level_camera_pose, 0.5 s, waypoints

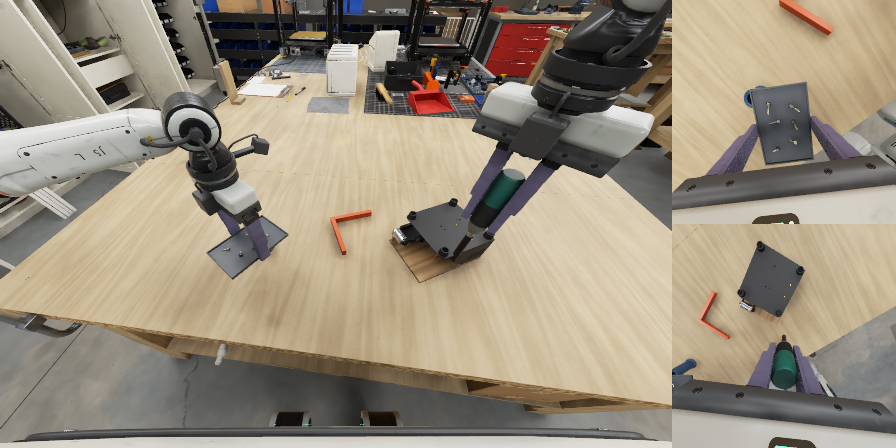R 227 249 239, -1 100 0, 67 1 -75, 30. L -192 391 301, 0 100 0, 77 0 -63, 96. Base. Head 0 48. Camera 517, 0 74 67, 100 0 0
R557562310499600500567501425030 L452598325500600500577500437096 B500500500 E500500

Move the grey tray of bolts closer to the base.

R557562310499600501567501425000 L466601318500600500532500405086
